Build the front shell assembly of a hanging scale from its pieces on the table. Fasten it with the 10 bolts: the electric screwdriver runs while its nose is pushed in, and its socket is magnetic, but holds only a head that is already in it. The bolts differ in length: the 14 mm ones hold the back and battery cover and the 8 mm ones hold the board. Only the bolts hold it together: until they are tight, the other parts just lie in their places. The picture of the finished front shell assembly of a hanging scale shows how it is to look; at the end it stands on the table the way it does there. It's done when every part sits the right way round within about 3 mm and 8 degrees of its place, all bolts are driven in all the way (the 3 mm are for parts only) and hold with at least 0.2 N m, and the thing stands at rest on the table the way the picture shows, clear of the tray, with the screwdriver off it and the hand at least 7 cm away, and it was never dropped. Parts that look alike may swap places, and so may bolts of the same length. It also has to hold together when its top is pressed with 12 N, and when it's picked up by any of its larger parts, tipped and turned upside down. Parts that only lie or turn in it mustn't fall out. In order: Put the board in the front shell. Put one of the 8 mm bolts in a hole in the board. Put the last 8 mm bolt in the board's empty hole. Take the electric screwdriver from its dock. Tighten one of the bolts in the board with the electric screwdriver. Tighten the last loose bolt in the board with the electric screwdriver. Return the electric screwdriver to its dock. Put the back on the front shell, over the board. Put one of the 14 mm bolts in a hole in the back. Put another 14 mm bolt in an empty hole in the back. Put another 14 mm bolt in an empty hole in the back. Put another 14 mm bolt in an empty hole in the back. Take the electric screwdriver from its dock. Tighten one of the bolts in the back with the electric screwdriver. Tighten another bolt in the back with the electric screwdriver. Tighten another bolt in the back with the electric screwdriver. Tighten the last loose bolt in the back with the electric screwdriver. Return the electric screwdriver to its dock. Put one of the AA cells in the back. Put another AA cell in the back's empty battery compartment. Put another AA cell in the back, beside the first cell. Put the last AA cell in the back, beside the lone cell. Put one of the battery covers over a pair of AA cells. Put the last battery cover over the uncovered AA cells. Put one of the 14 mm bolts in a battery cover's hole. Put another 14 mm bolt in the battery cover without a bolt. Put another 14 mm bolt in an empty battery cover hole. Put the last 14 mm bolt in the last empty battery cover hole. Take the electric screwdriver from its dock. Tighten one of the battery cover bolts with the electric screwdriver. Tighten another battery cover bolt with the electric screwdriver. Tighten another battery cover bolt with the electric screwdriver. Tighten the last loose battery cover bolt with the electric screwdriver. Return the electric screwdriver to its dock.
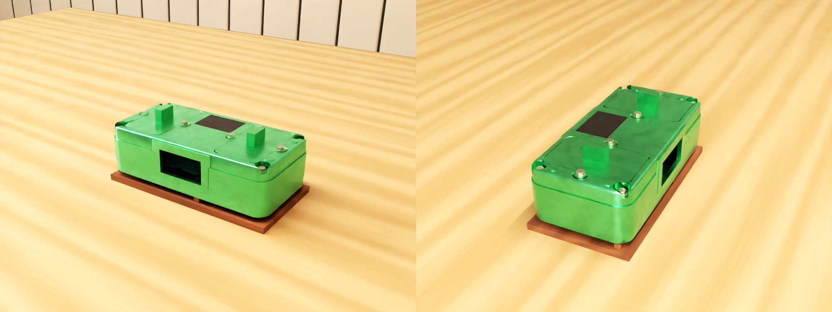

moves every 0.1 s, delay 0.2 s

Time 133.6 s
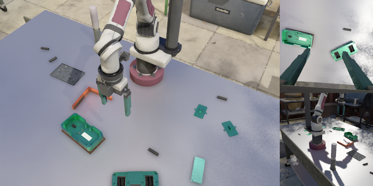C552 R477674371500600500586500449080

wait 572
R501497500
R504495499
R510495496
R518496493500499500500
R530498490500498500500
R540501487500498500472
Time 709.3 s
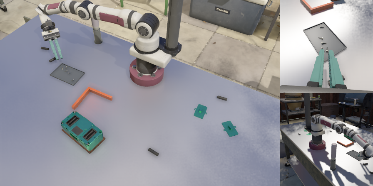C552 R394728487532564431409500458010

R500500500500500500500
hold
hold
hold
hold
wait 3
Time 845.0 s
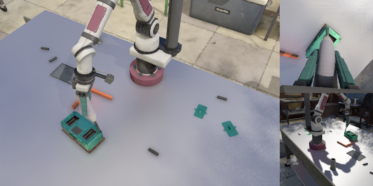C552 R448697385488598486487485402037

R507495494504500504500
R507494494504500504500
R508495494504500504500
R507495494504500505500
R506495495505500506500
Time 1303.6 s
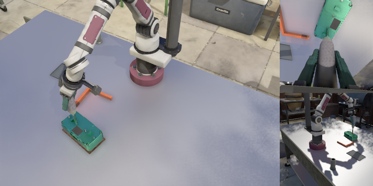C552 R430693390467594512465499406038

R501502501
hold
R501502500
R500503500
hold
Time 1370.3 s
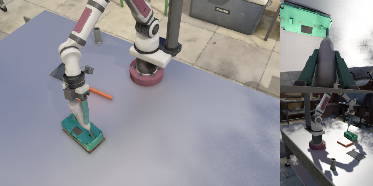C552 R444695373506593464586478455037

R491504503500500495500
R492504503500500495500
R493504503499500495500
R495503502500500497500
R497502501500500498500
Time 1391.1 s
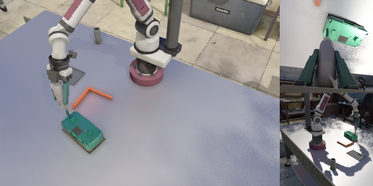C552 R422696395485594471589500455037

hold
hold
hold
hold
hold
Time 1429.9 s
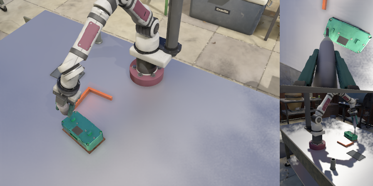C552 R427693383468594509586533461037

R489479531498505501500
R488483542497507500500
R488488548496508500500
R489492551497508501500
R491494551497508501500
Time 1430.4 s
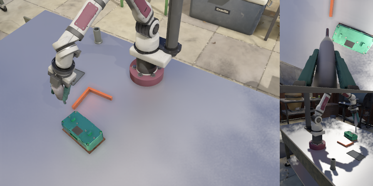C552 R422683398468595506583531453037

R493496551497508500500
R495497551497508500500
R497497551497508500500
R498497552497508500500
R498497553497508500500
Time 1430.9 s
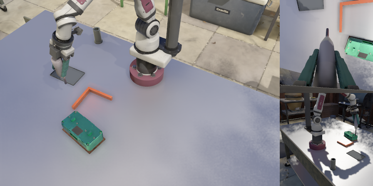C552 R418681425468595502575527439037

R499497553497509500500
R500498552497509500500
R502499552497508500500
R502498552497508500500
R503498551497508500500
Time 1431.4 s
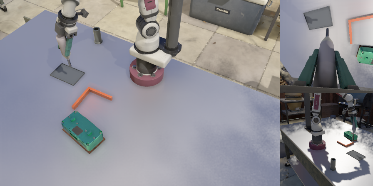C552 R417680453468595499565521427037

R504498552497508500500
R505497553497509500500
R506497553497509499500
R507497552498508499500
R509497552498508499500
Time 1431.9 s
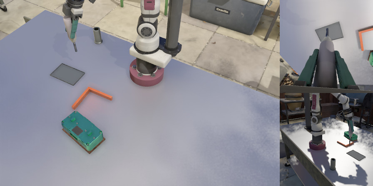C552 R419680481468595495554514417037

R510497551497508499500
R511498551497508499500
R512498552497508499500
R513498551497509499500
R514500549497509499500
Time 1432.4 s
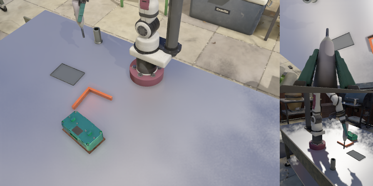C552 R425678509468594492542507409037

R516506548497507499500
R517514544497506499500
R512528529499504499500
R506540513
R502539504
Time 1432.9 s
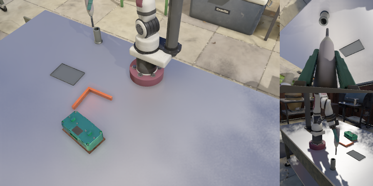C552 R432683534468594489530500405037

R501533501
R501525500500501500500
R501519500
R500513501
R500509500
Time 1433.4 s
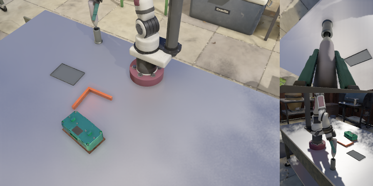C552 R433701535468594490529500404037

R501507499
R501505500
R500504500
R500504500
R500504500
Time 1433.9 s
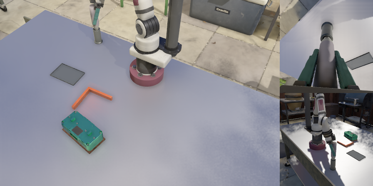C552 R433706535468594490529500404037

R500504500
hold
hold
hold
hold
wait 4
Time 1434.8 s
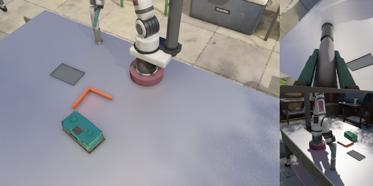C552 R433708536468594491529501404037

hold
hold
R500503500499500499525
hold
R500503499500500500500
R500501500
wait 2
R500500500
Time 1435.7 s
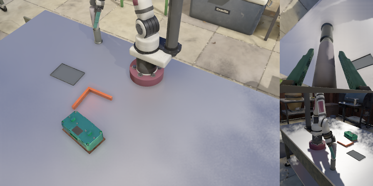C552 R433708536468594491529500404062

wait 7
R501496500
R503492501
R506485502
R508477503
R509473503
R510472503
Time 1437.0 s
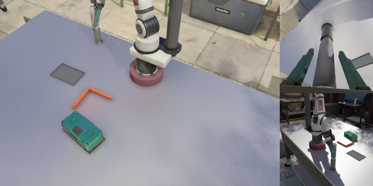C552 R435703536468594491529500404062

R510472503
R509473503
R507478502
R506485501
R503492500
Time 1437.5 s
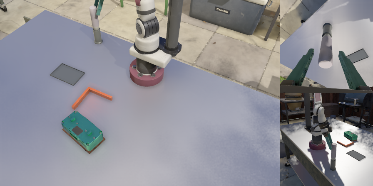C552 R440688538468594491528501404062

R501497500
hold
hold
hold
hold
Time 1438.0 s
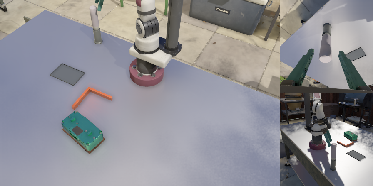C552 R441685538468594491529500404062

hold
hold
hold
hold
hold
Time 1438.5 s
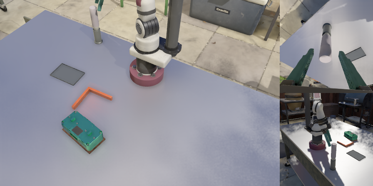C552 R441685538468594491529500404062

hold
hold
hold
hold
hold
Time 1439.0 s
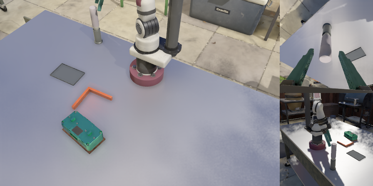C552 R441685538468594491529500404062

done
